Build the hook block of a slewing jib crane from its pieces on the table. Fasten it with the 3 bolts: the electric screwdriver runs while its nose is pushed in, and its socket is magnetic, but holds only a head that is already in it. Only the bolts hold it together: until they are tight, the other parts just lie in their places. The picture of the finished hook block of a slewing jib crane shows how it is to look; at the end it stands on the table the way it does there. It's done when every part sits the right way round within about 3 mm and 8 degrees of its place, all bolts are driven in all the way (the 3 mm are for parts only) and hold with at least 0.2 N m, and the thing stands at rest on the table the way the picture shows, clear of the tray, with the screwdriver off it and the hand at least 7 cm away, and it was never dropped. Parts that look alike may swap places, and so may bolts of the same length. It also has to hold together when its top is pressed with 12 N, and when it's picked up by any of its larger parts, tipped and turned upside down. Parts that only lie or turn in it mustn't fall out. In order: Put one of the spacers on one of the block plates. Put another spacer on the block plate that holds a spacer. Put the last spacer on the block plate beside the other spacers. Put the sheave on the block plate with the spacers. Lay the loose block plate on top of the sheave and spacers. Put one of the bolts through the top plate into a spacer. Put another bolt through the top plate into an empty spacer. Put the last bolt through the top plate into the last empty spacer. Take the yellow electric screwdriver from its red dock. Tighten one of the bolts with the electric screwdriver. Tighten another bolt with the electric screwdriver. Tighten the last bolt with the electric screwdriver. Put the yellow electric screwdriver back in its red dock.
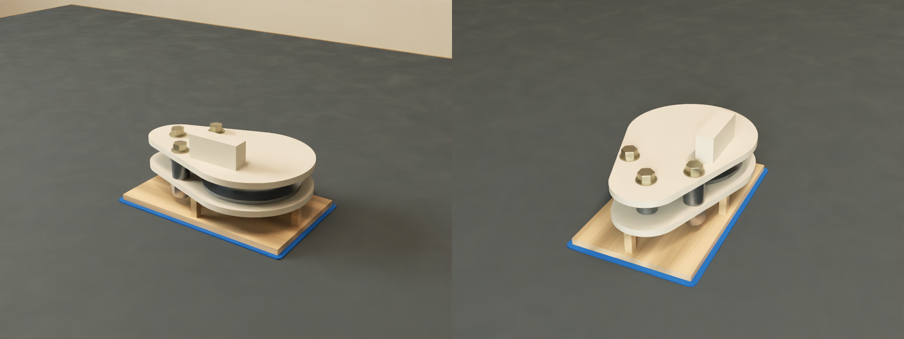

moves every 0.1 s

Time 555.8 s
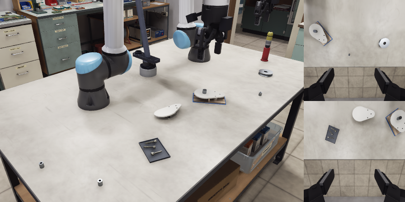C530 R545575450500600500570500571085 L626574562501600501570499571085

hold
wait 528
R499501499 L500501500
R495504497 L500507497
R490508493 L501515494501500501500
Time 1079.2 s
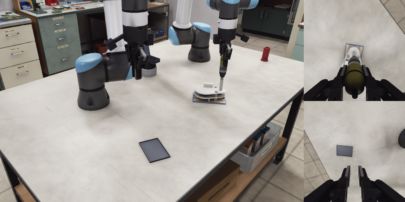C530 R487589447500600499453501588019 L580611530505600499501499400033

hold
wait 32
L500505500
L500502500
L500499500
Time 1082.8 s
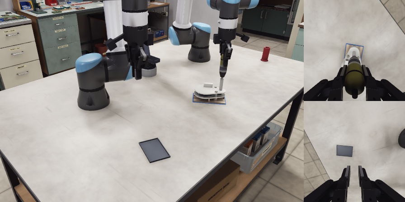C530 R487589447500600499453501588019 L580611530504600499501499400033

L499498500
L499499500
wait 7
L500500500
L500503500
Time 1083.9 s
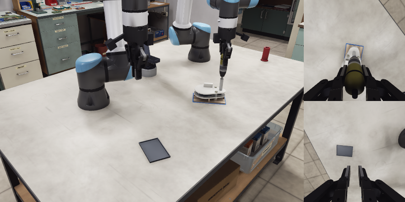C530 R487589447500600499453501588019 L580610530504600499501499400033

L500505500
L500505500
L500505500
L499505500
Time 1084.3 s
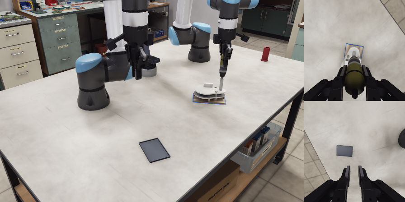C530 R487589447500600499453501588019 L580611530504600499502499400033

L499506500
hold
L500506500
hold
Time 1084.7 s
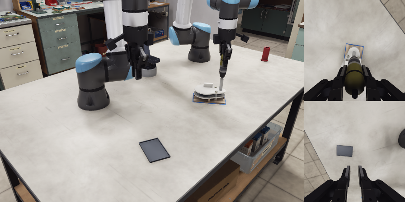C530 R487589447500600499453501588019 L580611530504600499501499400033

hold
L499507501
hold
hold
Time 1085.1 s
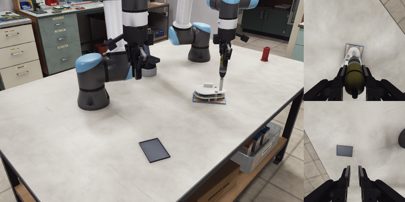C530 R487589447500600499453501588019 L580611530505600499501499400033

L500507500
hold
hold
hold
